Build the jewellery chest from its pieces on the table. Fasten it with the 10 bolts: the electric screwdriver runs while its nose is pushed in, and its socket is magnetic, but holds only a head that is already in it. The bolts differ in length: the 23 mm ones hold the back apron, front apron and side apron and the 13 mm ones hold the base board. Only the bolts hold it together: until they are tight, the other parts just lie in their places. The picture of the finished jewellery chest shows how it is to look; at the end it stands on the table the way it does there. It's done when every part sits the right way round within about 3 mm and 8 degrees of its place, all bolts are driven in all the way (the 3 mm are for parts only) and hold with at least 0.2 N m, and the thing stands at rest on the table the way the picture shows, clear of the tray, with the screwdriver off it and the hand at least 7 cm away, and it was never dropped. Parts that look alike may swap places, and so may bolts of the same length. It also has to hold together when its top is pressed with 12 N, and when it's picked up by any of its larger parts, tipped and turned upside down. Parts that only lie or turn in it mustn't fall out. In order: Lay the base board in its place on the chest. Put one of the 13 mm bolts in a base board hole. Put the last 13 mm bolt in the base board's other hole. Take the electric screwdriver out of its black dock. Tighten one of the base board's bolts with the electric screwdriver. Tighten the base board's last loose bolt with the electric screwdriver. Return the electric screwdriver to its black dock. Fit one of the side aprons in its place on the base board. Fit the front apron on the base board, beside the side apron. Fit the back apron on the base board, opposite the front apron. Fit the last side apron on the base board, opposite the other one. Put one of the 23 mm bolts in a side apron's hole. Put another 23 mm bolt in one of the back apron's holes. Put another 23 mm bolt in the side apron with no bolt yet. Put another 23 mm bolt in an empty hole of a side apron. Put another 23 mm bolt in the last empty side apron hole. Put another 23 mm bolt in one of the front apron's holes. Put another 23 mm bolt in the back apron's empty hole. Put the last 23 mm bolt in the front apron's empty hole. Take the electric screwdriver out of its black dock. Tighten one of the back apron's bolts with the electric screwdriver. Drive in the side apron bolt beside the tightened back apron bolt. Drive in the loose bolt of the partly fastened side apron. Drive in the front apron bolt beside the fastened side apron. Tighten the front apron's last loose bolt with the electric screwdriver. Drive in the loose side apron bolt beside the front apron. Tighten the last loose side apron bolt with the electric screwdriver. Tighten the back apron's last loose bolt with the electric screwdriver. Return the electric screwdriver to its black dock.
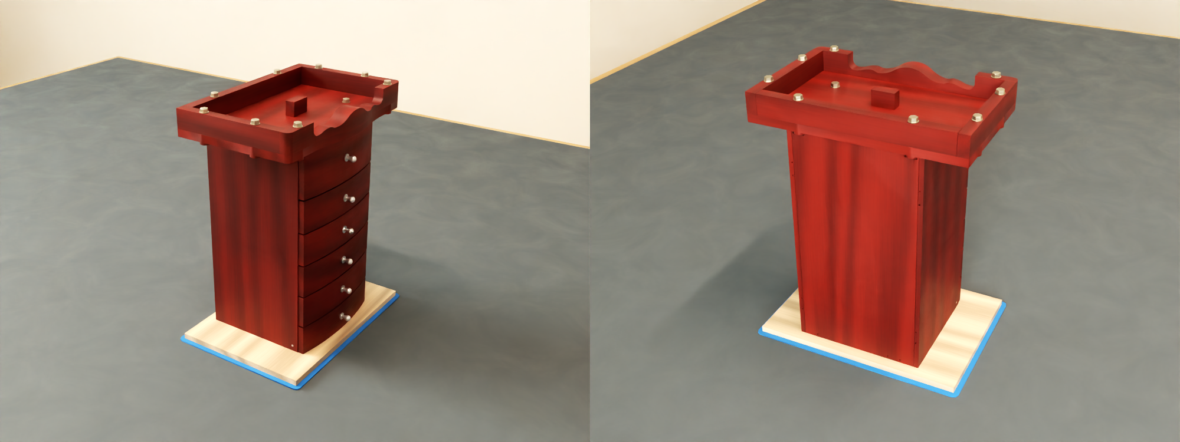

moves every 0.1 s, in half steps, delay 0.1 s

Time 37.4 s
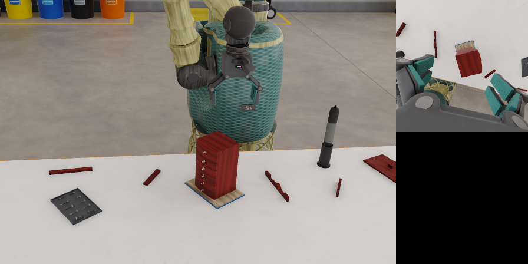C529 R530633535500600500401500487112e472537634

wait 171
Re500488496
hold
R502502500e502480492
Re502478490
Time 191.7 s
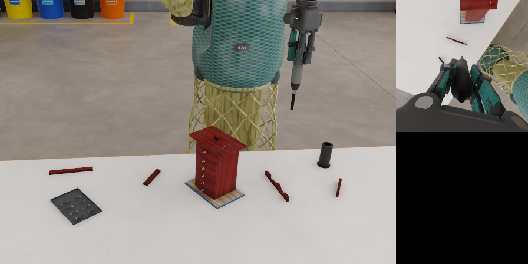C529 R578606560501600500471500596030e462530585

R461492488500566502500
R460494489498566500500
R460494489498566500500
R460492489500564500500e476478526
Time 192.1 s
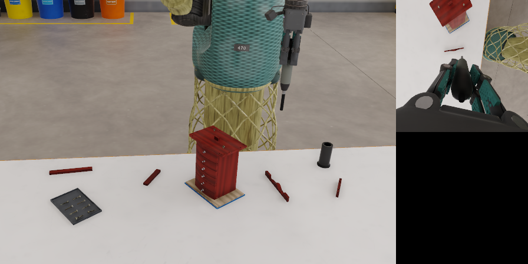C529 R570605558500600500520500598030e457523591

R460492491500564500500
R460492493500564500500
R460492493500564500500e480478528
R462492492500564502500
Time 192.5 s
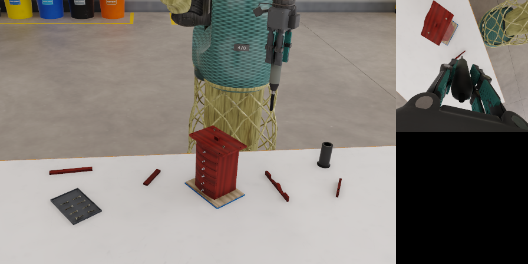C529 R561604555501600500563500577030e451518597

R462492492500562502500e482480527
R462490492500562500500
R463490496500562500500
R463490496500560500500e485480529
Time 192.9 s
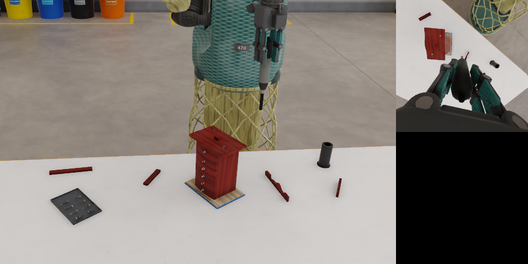C529 R552603554501600500592499540030e447514603

R465492496498556502500
R467492496500556502500e486484527
R467492498500556500500
R467490498500554500500e486486527
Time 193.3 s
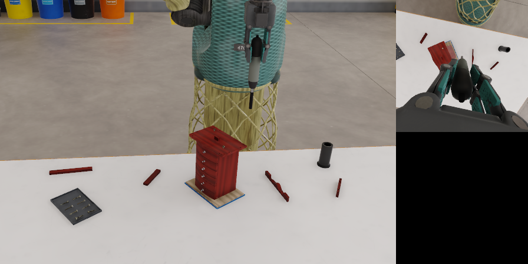C529 R545602553500600500600500496030e444510609

R469490497500552500500
R471492497500550502500e490484524
R471492499500548502500
R471492499498546500500e490486524
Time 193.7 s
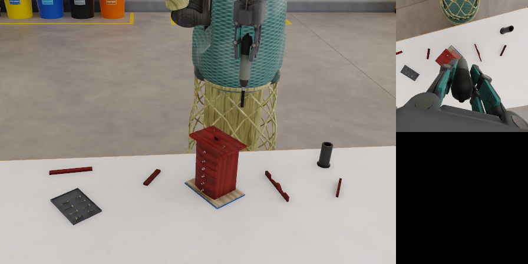C529 R538600552500600500591500458030e441507615

R474492500498546500500
R474492500500544500500e491490520
R478492500500542500500
R478494500500538502500e495492517
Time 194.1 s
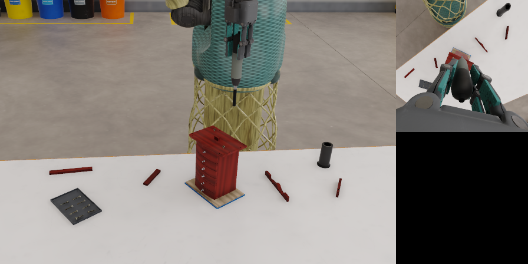C529 R532599552501600500571499429030e439504620

R478492502500536502500
R480492501500534500500
R482494501500534500500e494492515
R484494501500532500500
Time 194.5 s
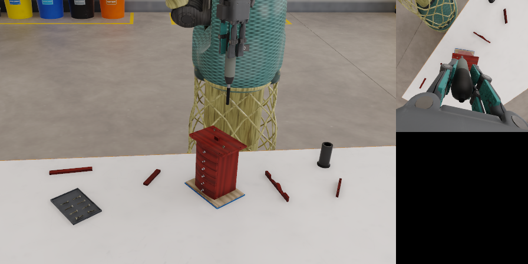C529 R527598552500600500549500413030e438502624

R484494499500528500500
R486494500500524500500e496496511
R488494502500522500500
R488494502500522500500
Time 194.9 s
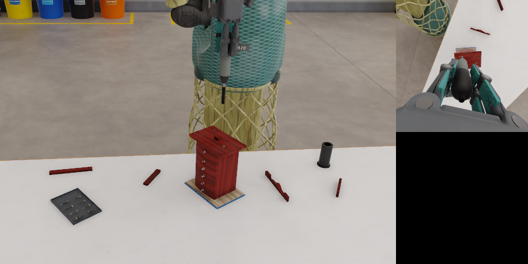C529 R523598552500600500529500404030e437501626

R490494500500518502500e499496508
R494496501500516502500
R494496501500514500500
R494496501500510500500
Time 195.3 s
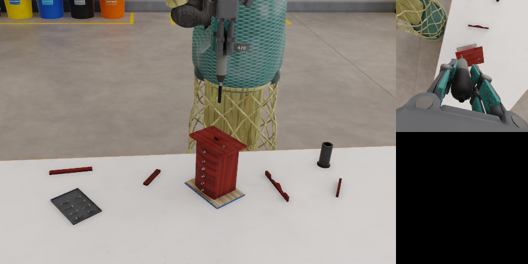C529 R521597552500600500514500401030e437500628

R496496501500508500500
R498498500500506500500
hold
hold
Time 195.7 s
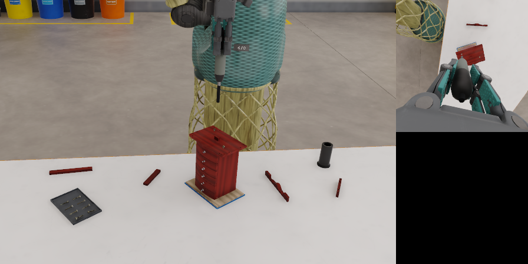C529 R520597552500600500508500400030e437499629

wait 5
R500498502
R500508502
R502522502
R502540502e499510482
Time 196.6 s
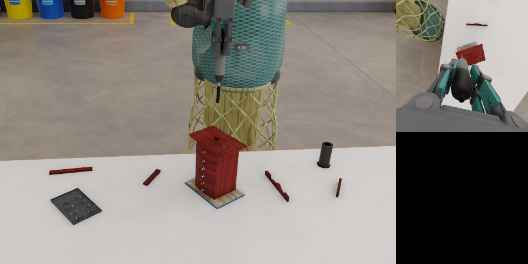C529 R520598552500600500508500400030e437499629

R500552502
R500558502
R501558504
R501548504
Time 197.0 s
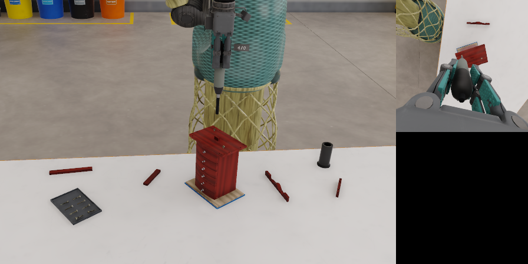C529 R520609552500600500508500400030e438501625

R500532500
R500520502
R500516502
R500508502
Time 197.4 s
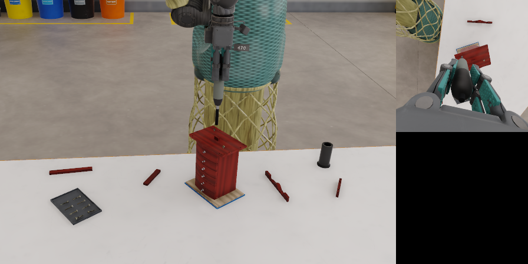C529 R520617552500600500508500400030e439503621

hold
hold
hold
hold
hold
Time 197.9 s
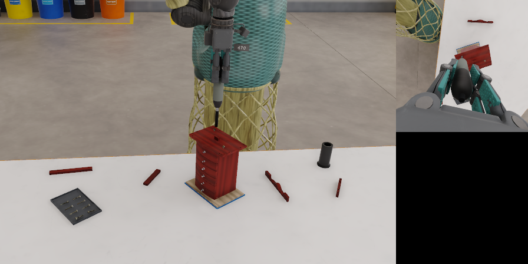C529 R520619553500600500508500400030e439503621

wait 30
R500500500
R496502499
R493504497
R493504497
hold
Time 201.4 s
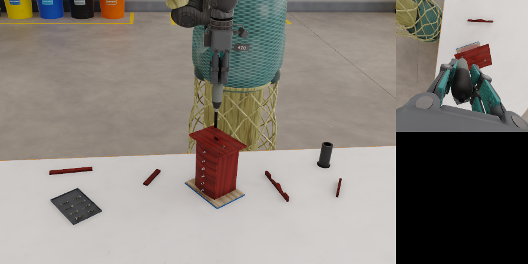C529 R519620552500600500508500400030e439504621

R500500500
hold
hold
R502498502
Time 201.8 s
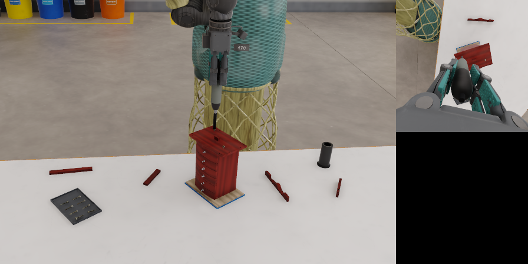C529 R518620552500600500508500400030e439504620

R502500502
hold
R500498500
hold
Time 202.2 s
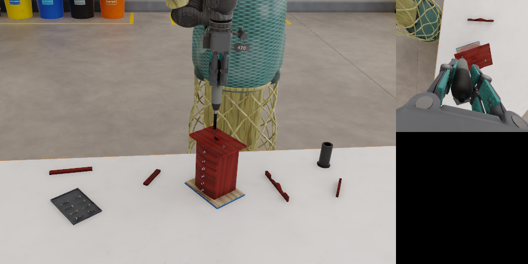C529 R518621552500600500508500400030e439504620

hold
hold
hold
hold
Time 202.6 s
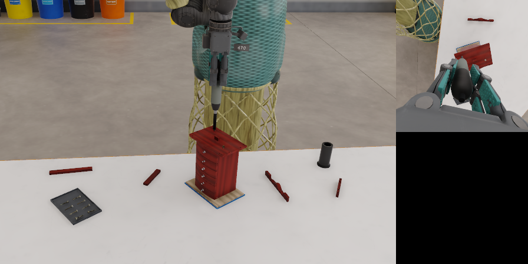C529 R518621552500600500508500400030e439504620

hold
hold
hold
hold
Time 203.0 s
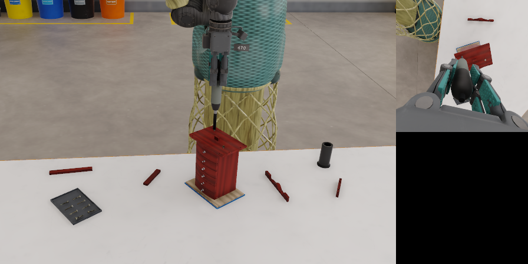C529 R518621552500600500508500400030e439504620

hold
hold
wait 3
R500500502
R500504502
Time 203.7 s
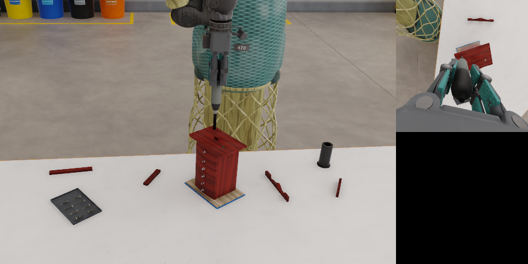C529 R518621552500600500508500400030e439504620

R500504500
R502504500
R502508500
R500508500
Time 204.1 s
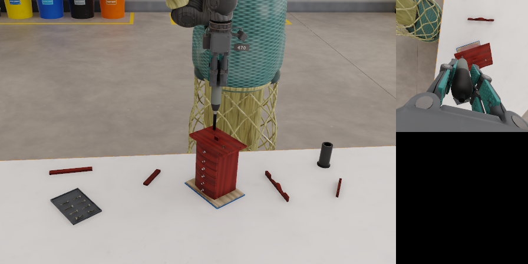C529 R518621552499600500508500400030e439504620

R500508500
R500508500
R500508500
R500508500
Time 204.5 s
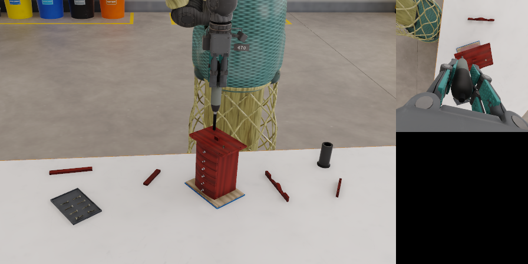C529 R518622552500600500508500400030e439504619

hold
hold
hold
R500508500
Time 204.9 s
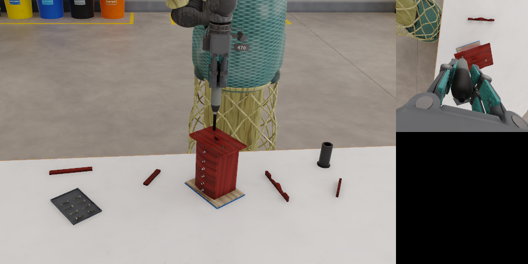C529 R518622552500600500508500400030e439504619

hold
hold
hold
hold
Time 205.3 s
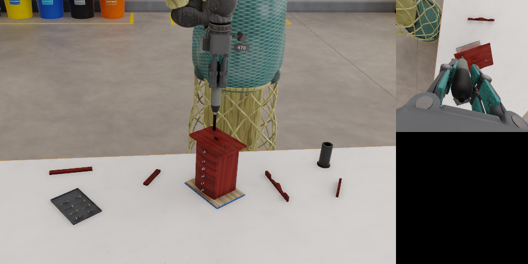C529 R518622552500600500508500400030e439505619

hold
R500508500
hold
hold
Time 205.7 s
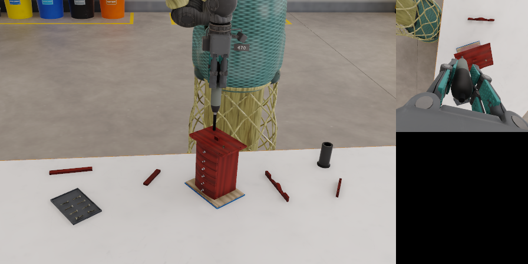C529 R518623552500600500508500400030e439505619

hold
hold
hold
R502508500
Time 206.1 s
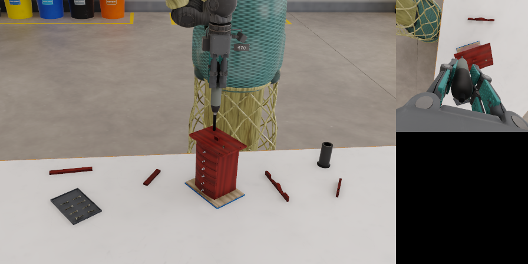C529 R518623552500600500508500400030e439505619

hold
hold
hold
hold
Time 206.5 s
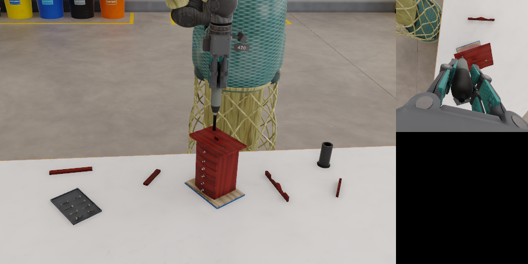C529 R518623552499600500508500400030e440504619

R500508502
hold
hold
hold
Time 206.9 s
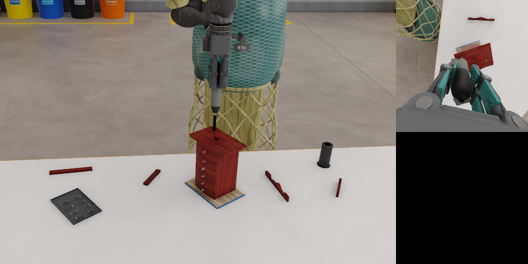C529 R518623552499600500508500400030e440504619

R500508500
hold
hold
hold
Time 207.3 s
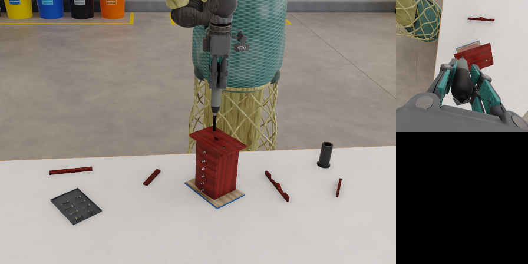C529 R518623552500600500508500400030e439504619

hold
hold
hold
hold
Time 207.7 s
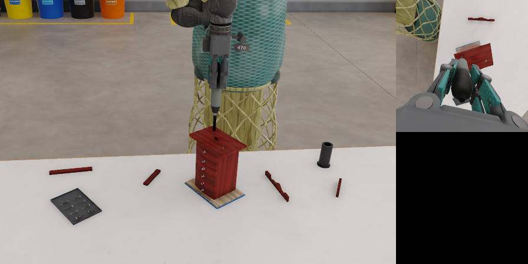C529 R518623552500600500508500400030e439505619

hold
hold
hold
hold
hold
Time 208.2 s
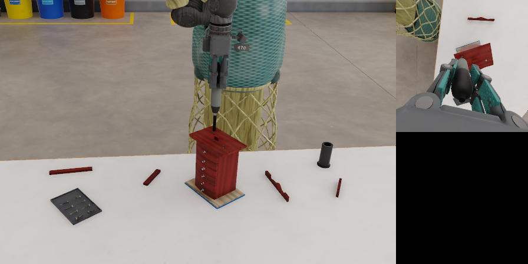C529 R518623552500600500508500400030e439504619

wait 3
R500506500
R500502500
R500498500
R500496500
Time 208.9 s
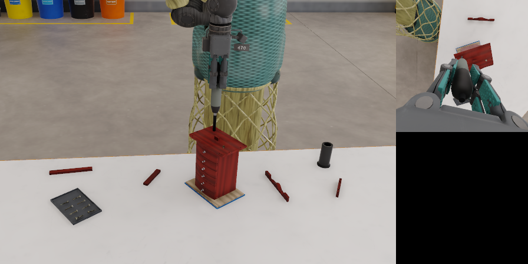C529 R518623552500600500508500400030e439505619

R500492500
R500488500
R503480495
R508474485
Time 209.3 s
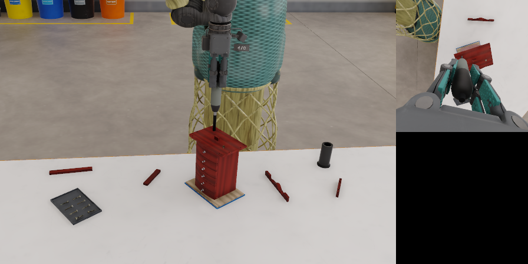C529 R518622552500600500508500400030e439504620

R514476463
R519484436
R523492421
R527498418
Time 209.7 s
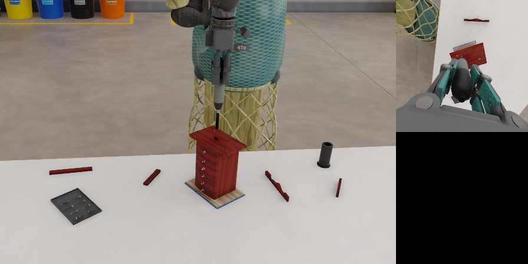C529 R520617544500600500508500400030e442505616

R523498431
R516500449
R510502466
R505506481
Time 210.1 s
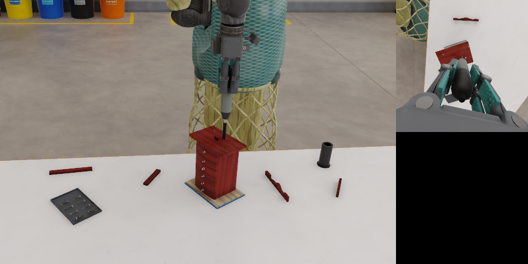C529 R525617529500600501508501400030e449510607

R503506491
R502502498
hold
hold
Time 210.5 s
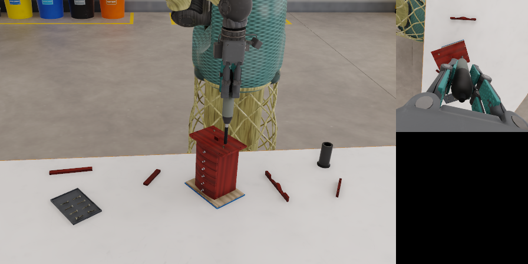C529 R526619526500600500508500400030e450511605

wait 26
R500498500
R498500500
R496502499
R494504499
R496502499
